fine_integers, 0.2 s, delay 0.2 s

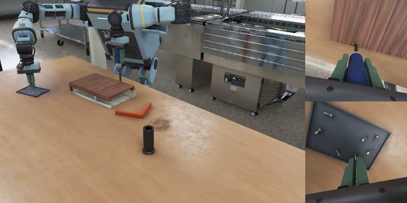R 578 -270 25, 0 0 -100, 59 -81 0, 4. L 417 201 182, 0 0 -100, -21 -98 0, 34. Base. Camera 1590 935 619, -81 -38 -44, -42 91 0
57848,-27009,2489,29809,9775,-21,391,41673,20079,18182,-31192,3388,52,3399,0,0,0

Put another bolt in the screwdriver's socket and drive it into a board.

57881,-27001,2467,29809,9776,-30,696,41696,20062,17820,-31223,3388,35,2013,8,16,-1
